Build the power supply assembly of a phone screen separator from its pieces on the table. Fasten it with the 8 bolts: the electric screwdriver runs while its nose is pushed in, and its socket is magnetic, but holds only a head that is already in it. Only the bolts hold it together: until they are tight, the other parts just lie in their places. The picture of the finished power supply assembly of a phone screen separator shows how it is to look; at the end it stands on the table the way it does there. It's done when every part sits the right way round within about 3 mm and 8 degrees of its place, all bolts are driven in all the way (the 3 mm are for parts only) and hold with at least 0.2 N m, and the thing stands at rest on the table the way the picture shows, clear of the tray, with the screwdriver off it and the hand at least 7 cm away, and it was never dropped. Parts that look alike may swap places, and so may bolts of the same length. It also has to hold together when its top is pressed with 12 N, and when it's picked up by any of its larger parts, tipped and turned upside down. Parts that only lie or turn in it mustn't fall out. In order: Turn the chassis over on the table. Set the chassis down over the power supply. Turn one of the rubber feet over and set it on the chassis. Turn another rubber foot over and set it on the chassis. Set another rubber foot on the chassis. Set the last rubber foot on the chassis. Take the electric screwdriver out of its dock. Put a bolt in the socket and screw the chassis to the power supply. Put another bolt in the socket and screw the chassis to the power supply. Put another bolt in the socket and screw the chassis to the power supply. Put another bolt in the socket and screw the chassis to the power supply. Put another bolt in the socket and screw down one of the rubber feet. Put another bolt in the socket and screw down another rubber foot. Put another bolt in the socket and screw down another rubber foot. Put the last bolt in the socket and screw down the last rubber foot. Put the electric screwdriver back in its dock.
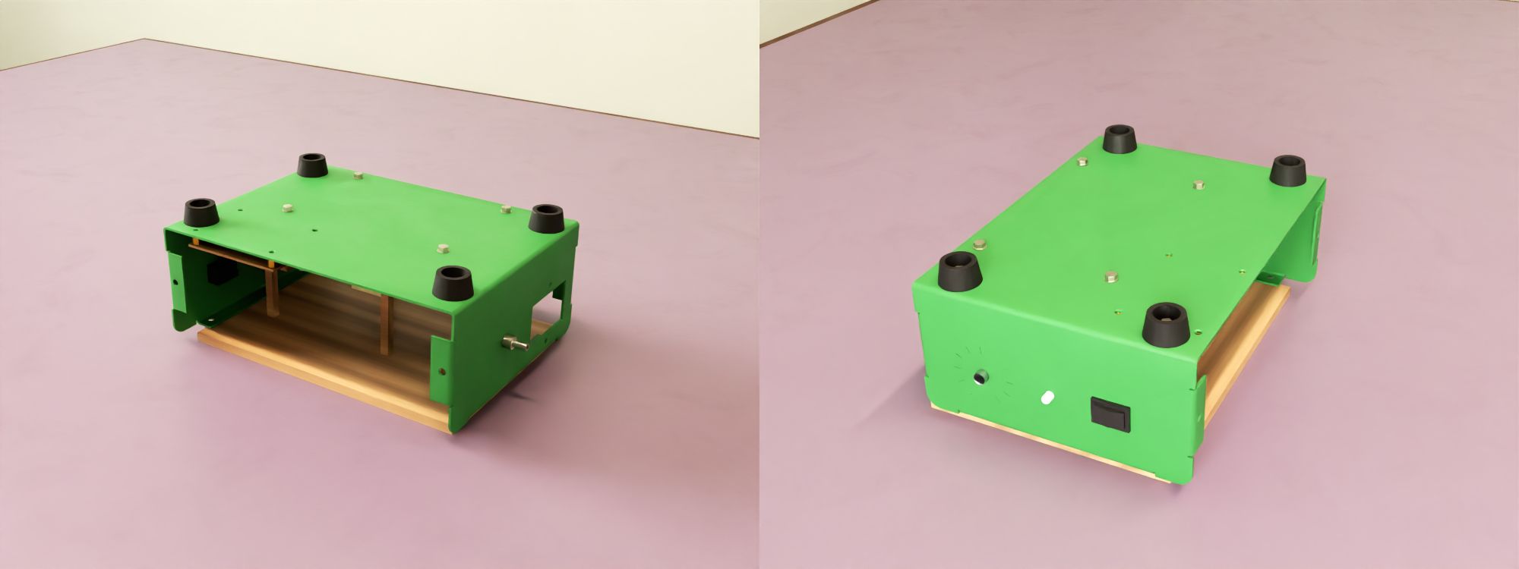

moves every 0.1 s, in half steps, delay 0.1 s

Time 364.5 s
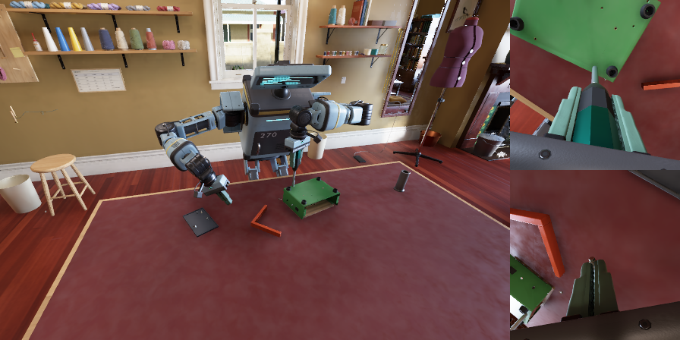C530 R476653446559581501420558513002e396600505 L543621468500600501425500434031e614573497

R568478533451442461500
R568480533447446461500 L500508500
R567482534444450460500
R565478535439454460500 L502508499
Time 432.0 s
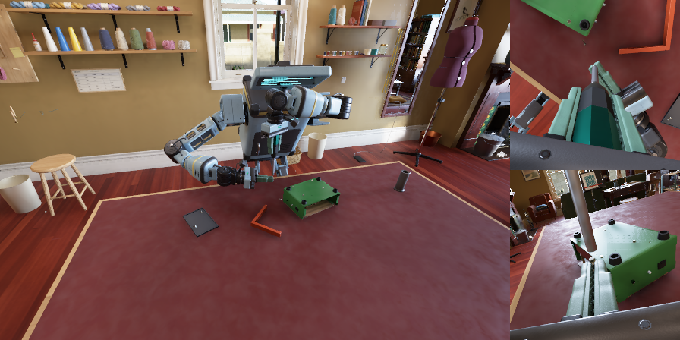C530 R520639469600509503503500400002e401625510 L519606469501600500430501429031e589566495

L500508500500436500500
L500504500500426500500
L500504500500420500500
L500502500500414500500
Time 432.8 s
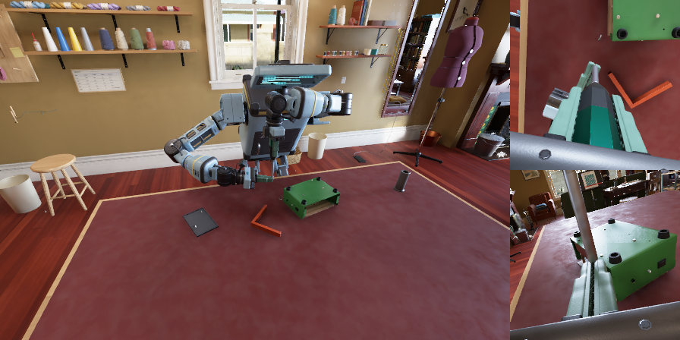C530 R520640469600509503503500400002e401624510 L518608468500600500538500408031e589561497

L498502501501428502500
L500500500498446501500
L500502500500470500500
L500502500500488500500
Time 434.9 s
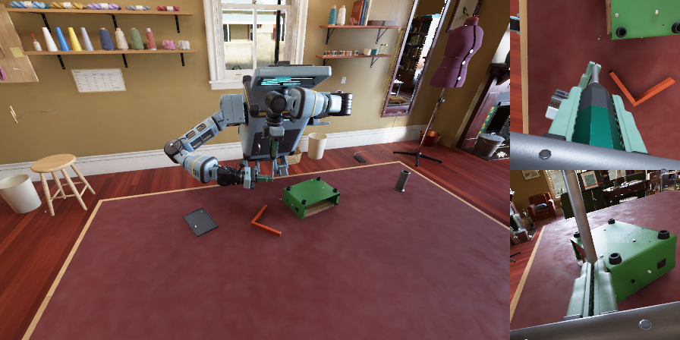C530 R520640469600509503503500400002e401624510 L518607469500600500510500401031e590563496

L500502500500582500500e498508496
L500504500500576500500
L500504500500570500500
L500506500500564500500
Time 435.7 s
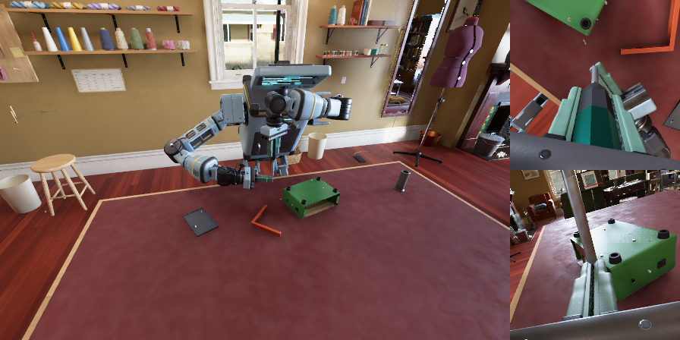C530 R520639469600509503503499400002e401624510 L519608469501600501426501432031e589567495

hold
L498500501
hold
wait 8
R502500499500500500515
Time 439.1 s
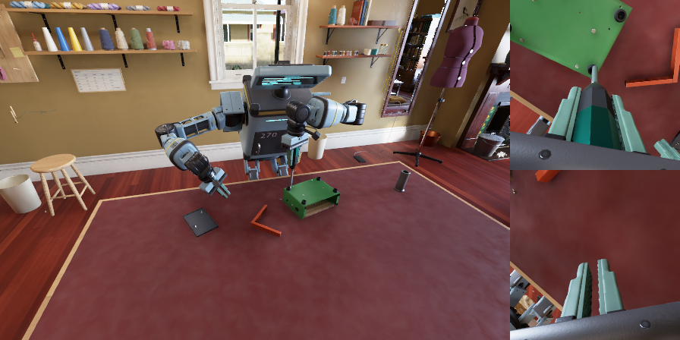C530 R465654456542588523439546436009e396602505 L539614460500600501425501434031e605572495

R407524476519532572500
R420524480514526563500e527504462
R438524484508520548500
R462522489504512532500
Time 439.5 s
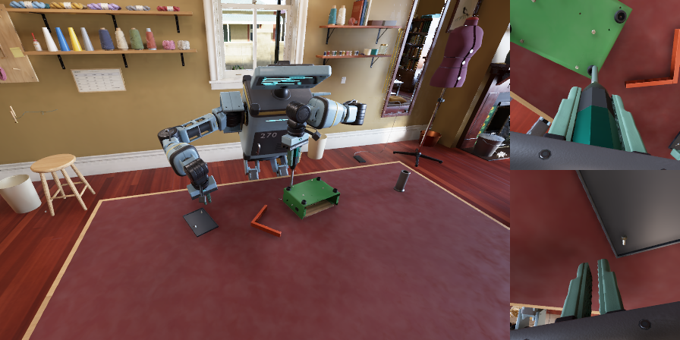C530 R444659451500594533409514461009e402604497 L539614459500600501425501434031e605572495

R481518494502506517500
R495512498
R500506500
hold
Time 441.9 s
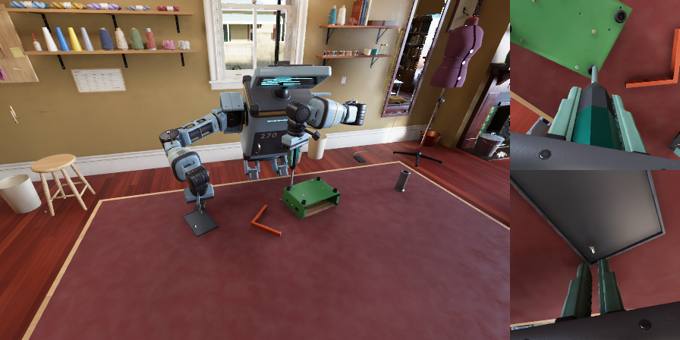C530 R439664449488593535406500467009e404605494 L539614460500600501425501434031e605572495

R500518500 L492502511
R500518500 L494502510
R498514501 L496502509
R498510501 L497506506
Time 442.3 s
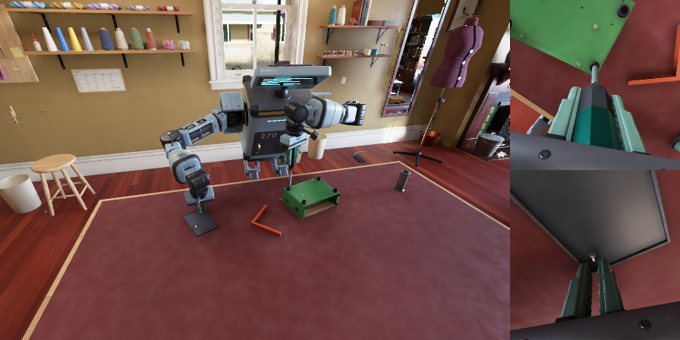C530 R439667449488593535406500467009e404607494 L537615462501600501425501434031e605572495

R498508501 L499508503e501496502
Re500502500 L500508500
R499506503500500500497 L499504498
L499502498
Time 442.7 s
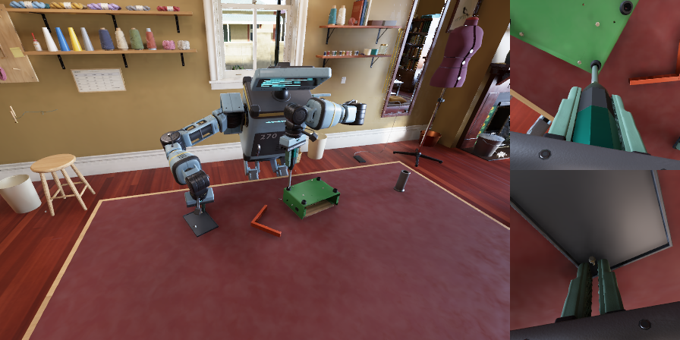C530 R438668449488593535406500467009e404607494 L537616463500600501425501434031e606571495

L500506500
R500502500501500502497
L500500500
L500500500
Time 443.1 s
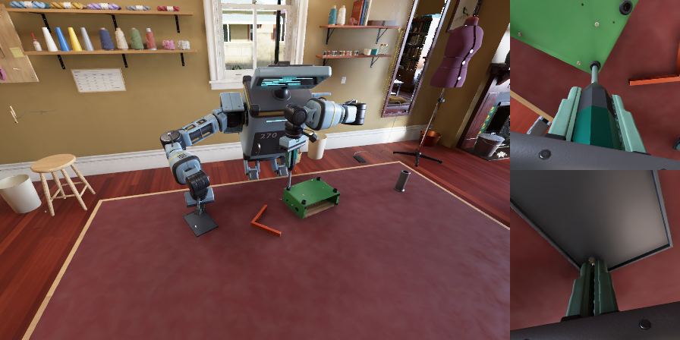C530 R438668449487593535406500467002e405607494 L537617463500600501425501434031e606572495

R500502500500500500507
hold
hold
hold
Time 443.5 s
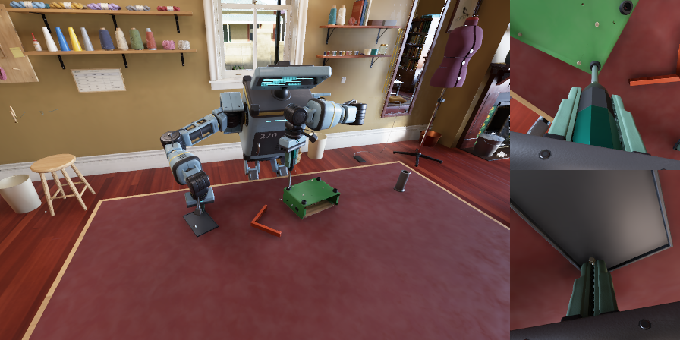C530 R438668449487593535406500467002e405607494 L537617463500600501425501434031e606572495

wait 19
L499500498
hold
L497500499
L497502499
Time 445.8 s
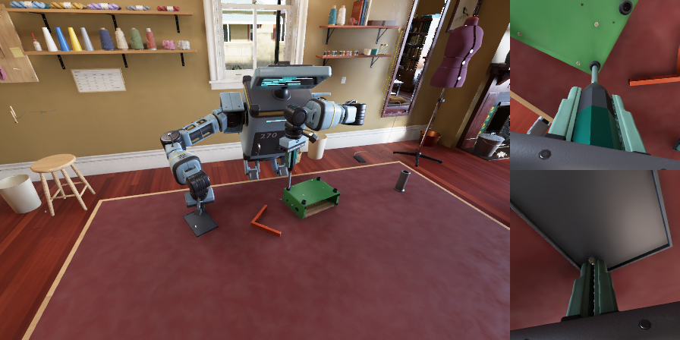C530 R438668449487593535406500467002e405607494 L537618462500600501425501434031e605572495

L500504500
L500504500
L500504500
L499504498
R500500500 L500498500
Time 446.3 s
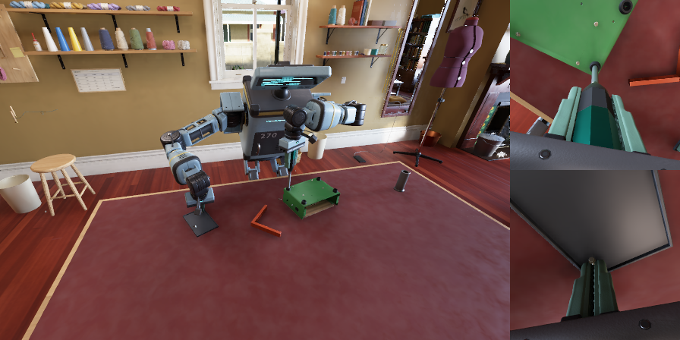C530 R438668449487593535406500467002e405607494 L537618462501600501425501434031e605573495

L500498500
hold
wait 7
L502500499
hold
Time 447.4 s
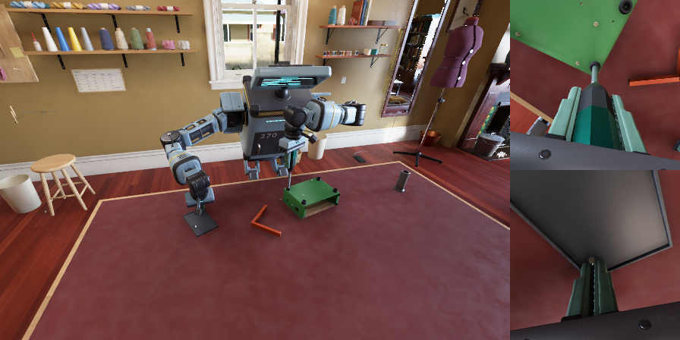C530 R438668449487593535406500467002e405607494 L537618462500600501425501434031e605573495

L503502496
L504502498
L503500501
L501500502
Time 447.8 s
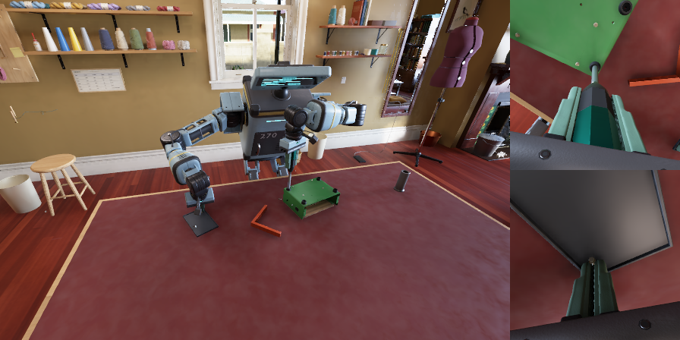C530 R438668449487593535406500467002e405607494 L537619462500600501425501434031e606573495

L499500503499500498500
L496500502
L496500500
L496500497
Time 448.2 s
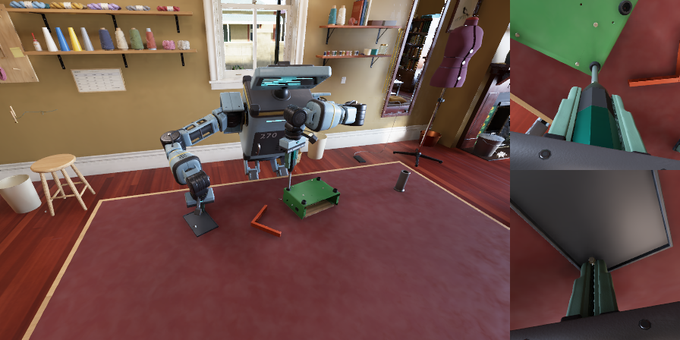C530 R438668449487593535406500467002e405607494 L537619462501600500425501434031e606573495

L498500496
L501500497
L504500498
hold
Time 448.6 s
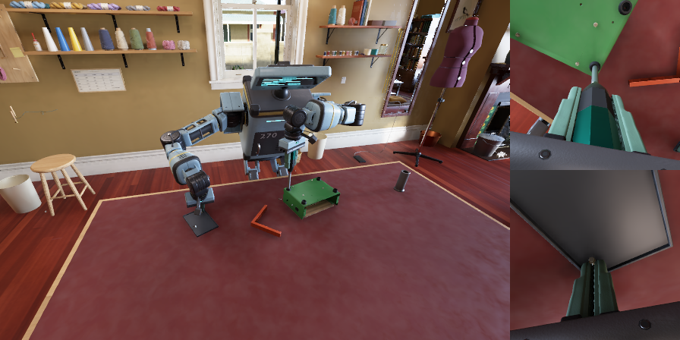C530 R438668449487593535406500467002e405607494 L537619462501600501425501434031e605573495

L502498499
L501500502
hold
L500498500
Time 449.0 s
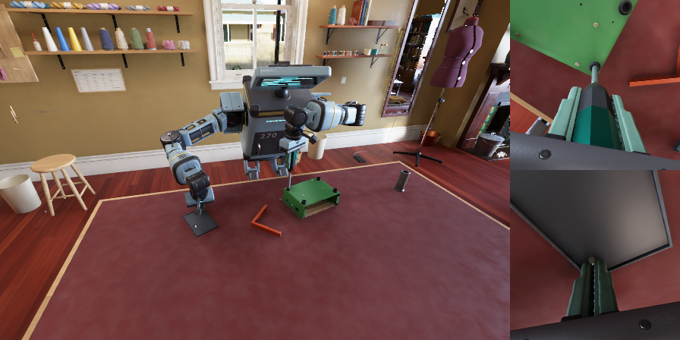C530 R438668449487593535406500467002e405607494 L537619462500600501425500434031e606573495

hold
L499500498
hold
L500500500
hold
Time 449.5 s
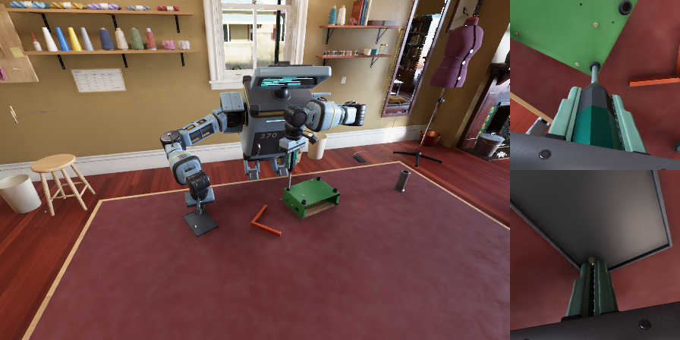C530 R438668449487593535406500467002e405607494 L537619462500600501425501434031e605573495

hold
Le498538492
hold
hold
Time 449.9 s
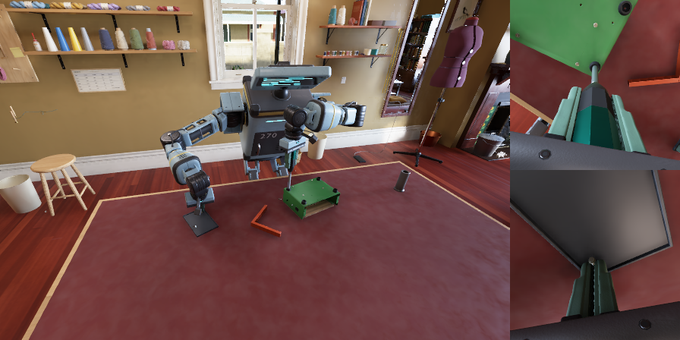C530 R438668449487593535406500467002e405607494 L537618462500600500425501434031e605576494

hold
hold
hold
hold
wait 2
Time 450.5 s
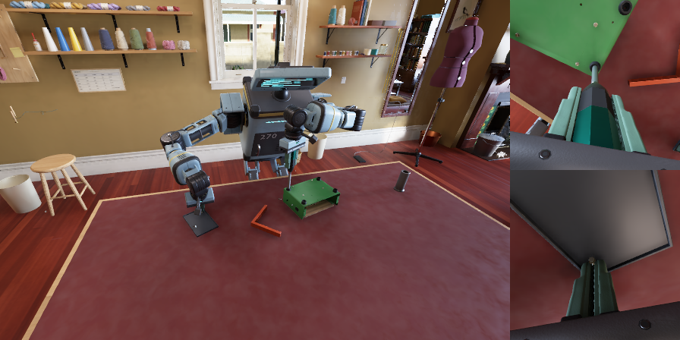C530 R438668449487593535406500467002e404608494 L537619462500600501425501434031e605578494

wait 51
L500502500
L500506500
L500508500
L500508500
L500508500
hold
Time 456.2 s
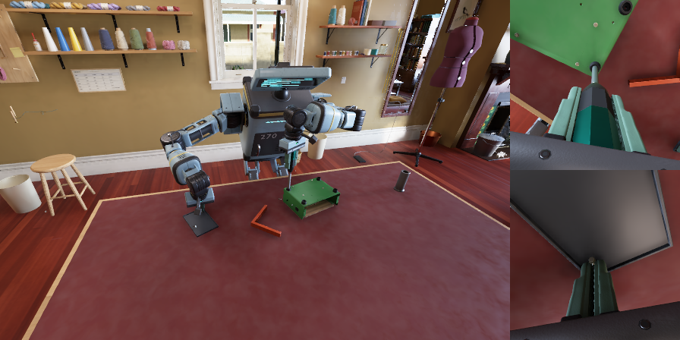C530 R438668449487593535406500467002e404608494 L537619462500600500425501434031e605578494

hold
hold
hold
hold
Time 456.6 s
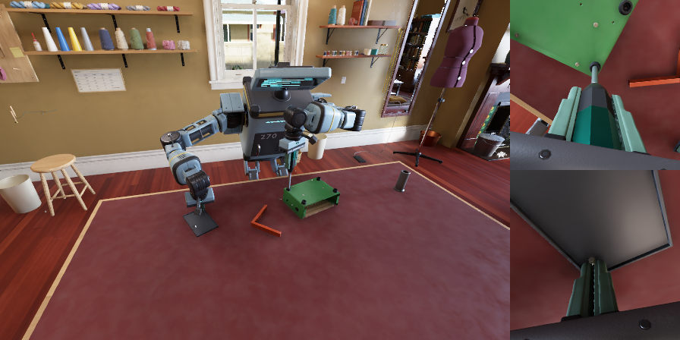C530 R438668449487593535406500467002e404608494 L537619462500600500425501434031e605578494

hold
hold
hold
hold
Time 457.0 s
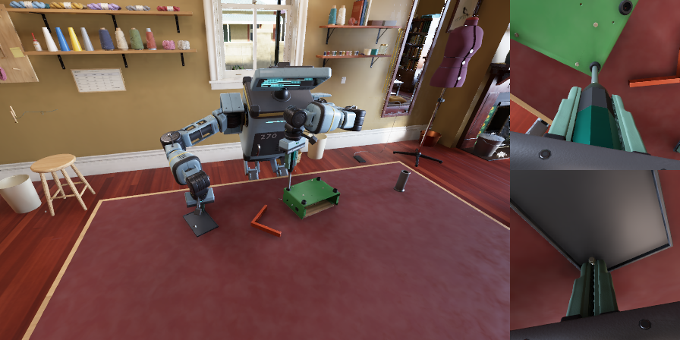C530 R438668449487593535406500467002e404608494 L537619462500600500425501434031e605578494

hold
L499506498e499518498
R500498500
R501494497497500499500
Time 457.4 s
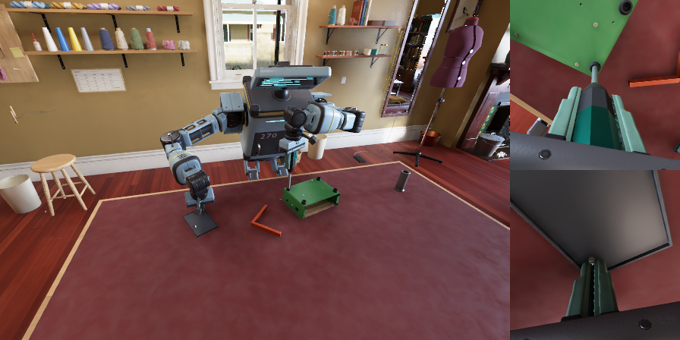C530 R438668449487593535406500467002e405607494 L537619462501600501425501434031e605580494

R498492496492500498500
R497488495478500494500 L500506500
R496492493466500489500
R495500491459500484500
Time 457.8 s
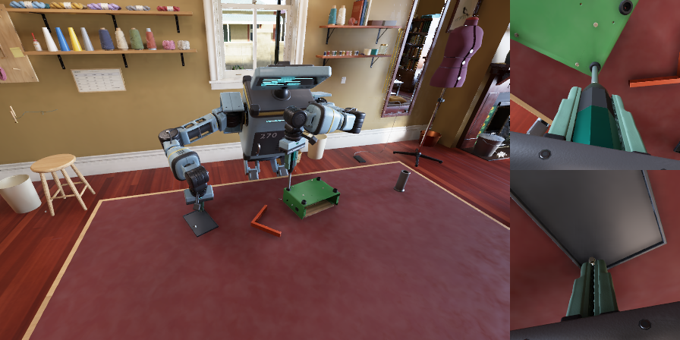C530 R438666448492597521406499467002e399604500 L537619462501600501425501434031e605580494

R497506490465500485500
R499508494476500490500
R500510496488500495500 L500508500
R499512498
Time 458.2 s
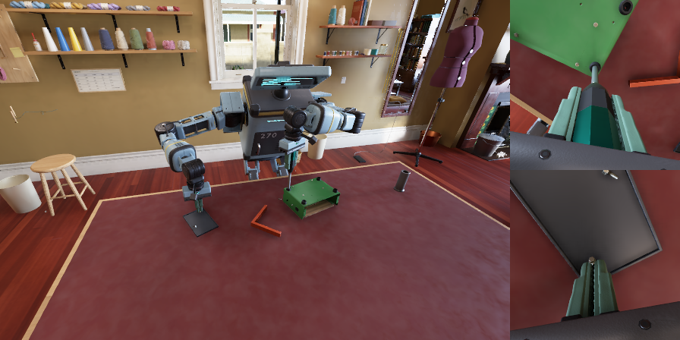C530 R437667447499600502406500467002e394601507 L537620462501600501425501434031e605580494

R500510500
R500506500
R500504500500500500514
R500504500500500500507
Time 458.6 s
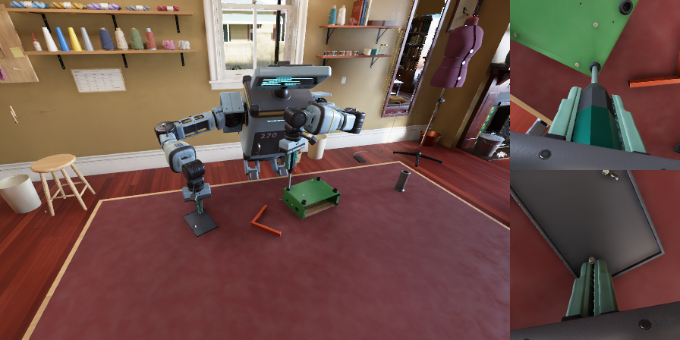C530 R437669447499600501406500467004e394601508 L537620462501600500425501434031e605580494

hold
hold
R500498500 L500506500
R500494500
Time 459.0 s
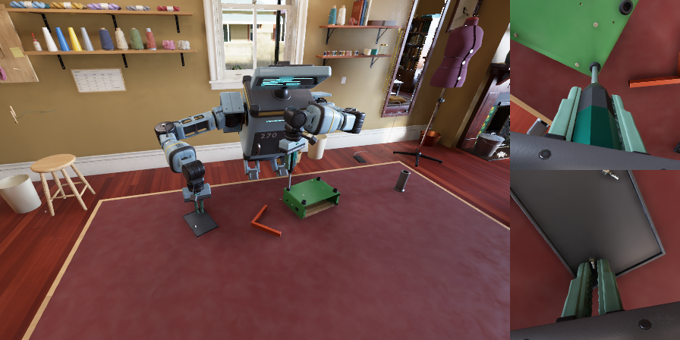C530 R437669447499600501406500467008e394601508 L537620462501600500425501434031e605580494

R500488500
R499482498
R499480498 L500506500
R501484497
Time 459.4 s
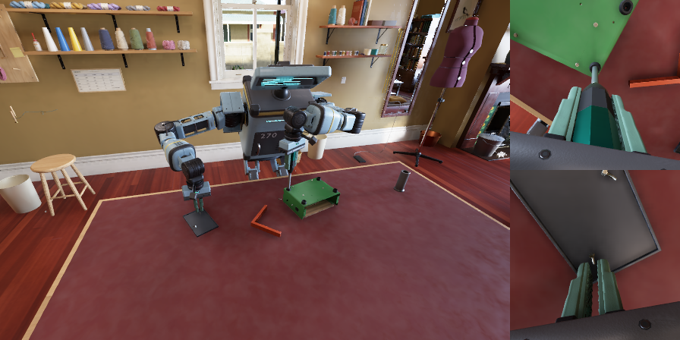C530 R437666447499600501406500467008e394600508 L537620462501600500425501434031e605580494

R502490499 L499508498
hold
L500506500
hold
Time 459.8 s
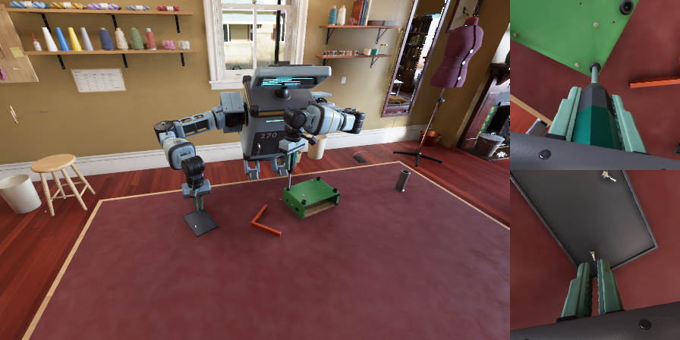C530 R438664447499600501406500467008e394600508 L537620462501600501426501433031e605580494

hold
hold
hold
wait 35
R499504498 L500504500
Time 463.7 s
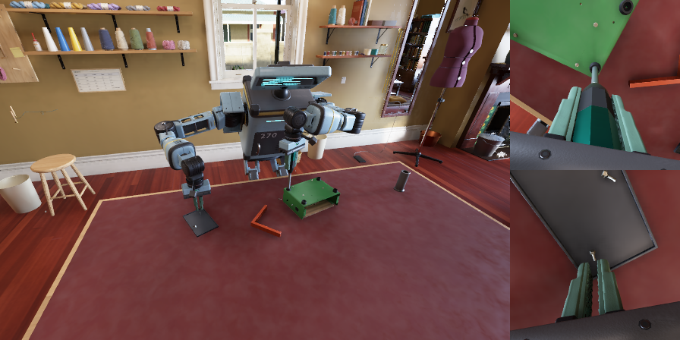C530 R437664447499600501406500467008e394600508 L537620462501600500425501434031e605580494

R499508498 L500500500
R500512500 L500494500
R501516502 L500488500e499482503
R500516500e501502497 L500472500e498464505
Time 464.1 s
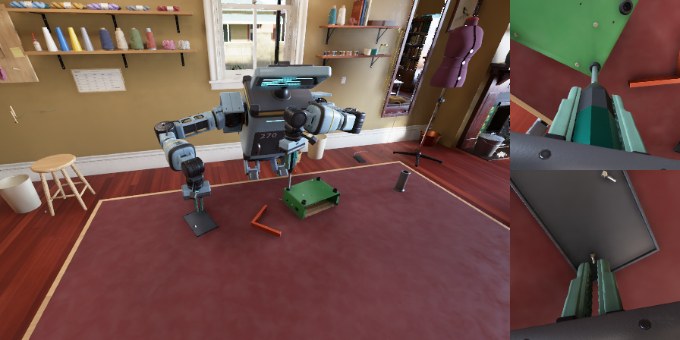C530 R437667446499600501406500467008e394599508 L537619462501600501425501434031e605579494

R500514500 L500456500
R499512503 L501460502
R499502498 L500458500e497464506
L500478500
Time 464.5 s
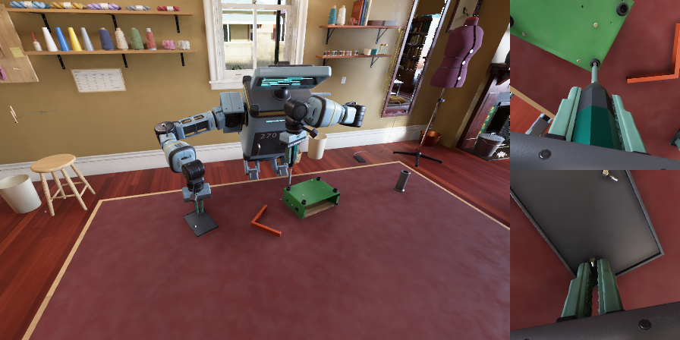C530 R437669446499600501406500467008e394601508 L537612462500600501425501434031e605574495

hold
R500502500
R500502500500500500497 L500498500
hold
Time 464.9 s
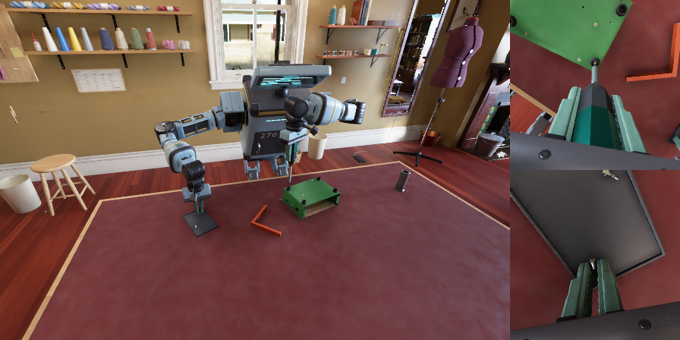C530 R437669447499600501406500467006e394600508 L537610462500600501425501434031e604571495

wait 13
R500500500
R500494500 L497496499
R502484499 L494496501
R510472501500496496500 L490494503
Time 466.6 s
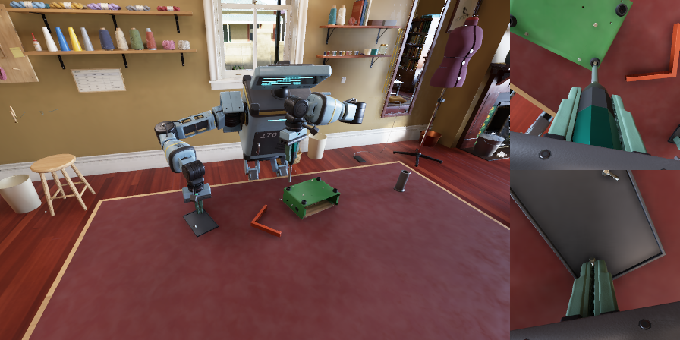C530 R437669446499600501406500467002e394600508 L537610462500600501425501434031e604571495

R522464506500490488500 L488492507
R543462513499482478500 L484490509
R567464518498472467500 L482490508
R589468524493462454500 L480490504
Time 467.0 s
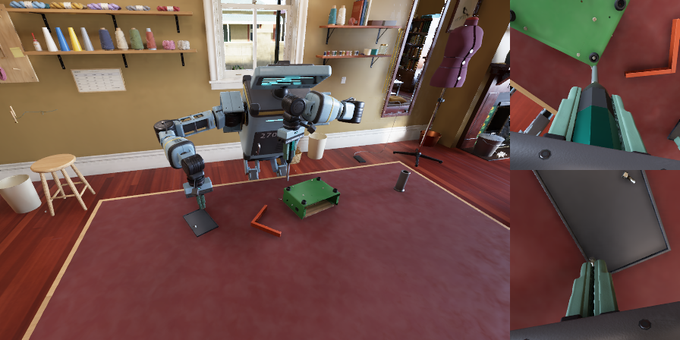C530 R445661448512599501410511457002e393598510 L534608463501600501425501434031e601569495

R603474530490458444500 L480490504
R610476531484456442500 L480490504
R615474530479456441500 L481488506
R615472530473460439500 L481490506
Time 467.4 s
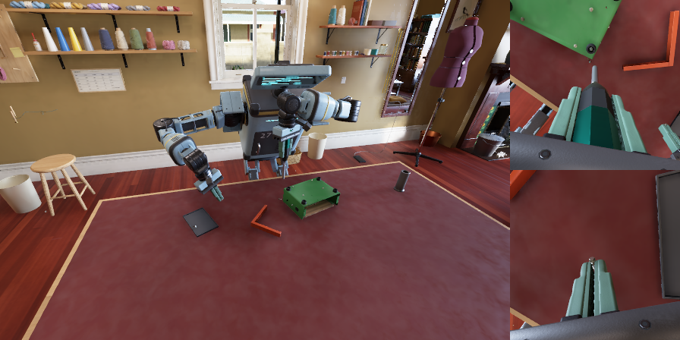C530 R467655455549587502439536430002e392598512 L529606464501600501425501434031e597568495

R613472531469464439500 L481490506
R610472531464468440500 L481490506
R610470531462470439500 L482490505
R609468529460474440500e515546482 L482490505
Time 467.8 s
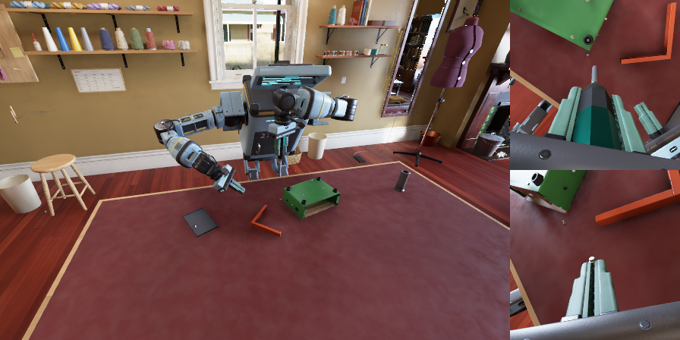C530 R489649460578562502473537411002e392600512 L525605466500600500425501434031e594567495

R607468528458480441500 L482492508e484486504
R592470527461486446500 L483492507
R574472523466492455500 L487492505e489480506
R550480516476496470500 L491494505
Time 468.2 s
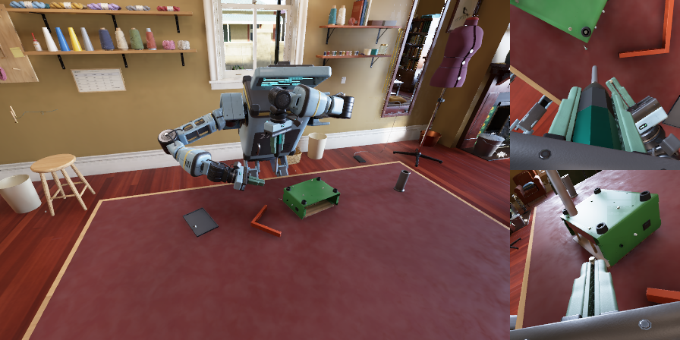C530 R513642467598521503501510401002e398617509 L521603467501600501425501434031e590564496

R531488510485500481500 L495496503e496484505
R515494506492500490500
R505498502 L498498501
hold
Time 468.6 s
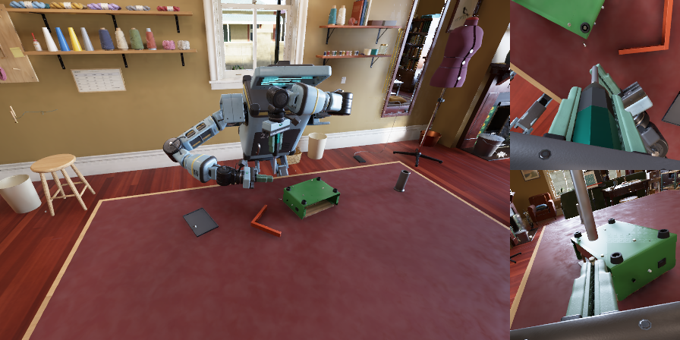C530 R519639469600509503503500400002e400623509 L520602467500600500425501434031e590562497

hold
hold
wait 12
L498502501
L496506502
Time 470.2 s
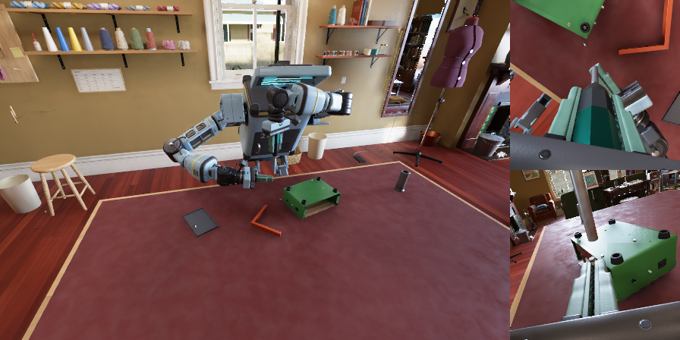C530 R519639469600509503503500400002e400623509 L520603468500600500425501434031e590562497

L494512506500496500500
L492518507500490500500
L494518506500474500500
L495512503500454500500
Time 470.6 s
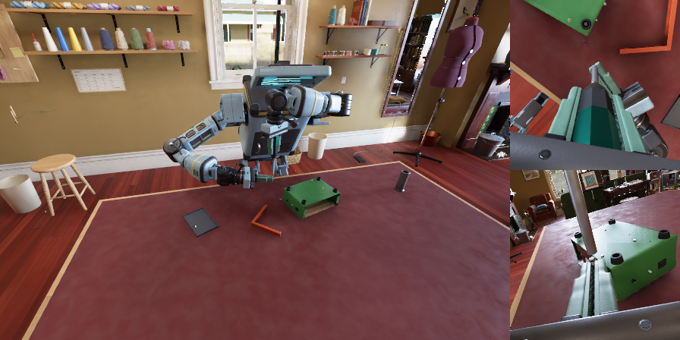C530 R519639469600509503503500400002e400623509 L518606469501600500432501426031e589563496

L498506501500438500500
L499504503500426500500
R500496500499500498500 L501504502500418500500
L500502500500414500500e502482508
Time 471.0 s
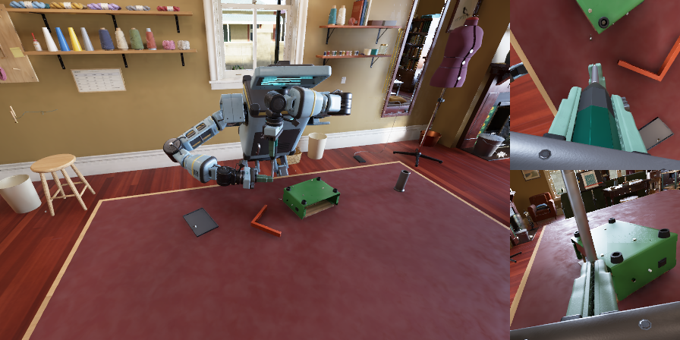C530 R519640469600509503503500400003e400623509 L518607469501600500472501404031e589562496

L500502500500414500500
L500502500500412500500
L500502500500414500500
R501498502500500500497 L500502500498416501500
